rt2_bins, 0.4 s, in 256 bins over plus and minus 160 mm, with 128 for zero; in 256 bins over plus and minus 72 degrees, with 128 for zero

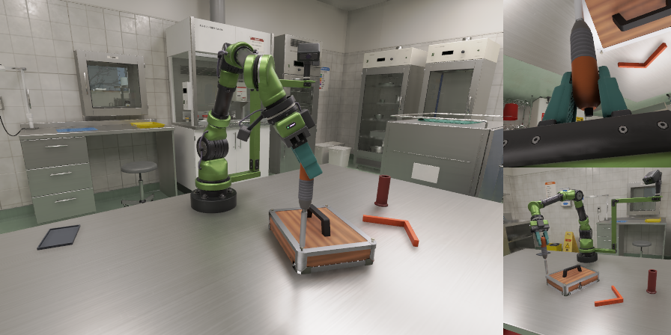R 476 -42 246, 30 41 -86, -80 60 0, 30. Camera 826 -476 386, -76 60 -25, 62 79 1

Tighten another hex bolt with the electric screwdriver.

0 128 128 126 128 128 128 201
